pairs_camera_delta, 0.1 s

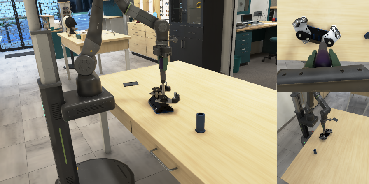R 137 -137 1382, 7 93 35, 53 26 -80, 35. Base. Camera 619, -7 -93 -35

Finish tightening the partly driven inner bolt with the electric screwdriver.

position x=+0 y=+4 z=+2 rotation rx=+0.0 ry=+0.0 rz=+0.1 grip=-10
